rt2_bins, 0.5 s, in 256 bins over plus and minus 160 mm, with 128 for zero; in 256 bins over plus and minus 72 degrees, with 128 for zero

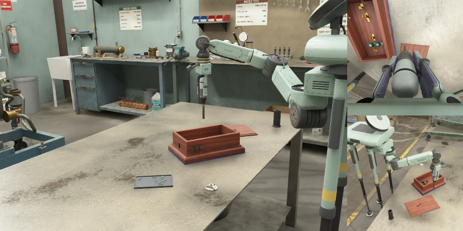R 770 -144 1016, 0 0 -100, 77 -63 0, 35. Base. Camera -55 1309 1359, 55 -79 -27, -82 -57 -3

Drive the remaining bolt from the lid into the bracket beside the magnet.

0 77 201 140 128 128 156 254 128 128 128
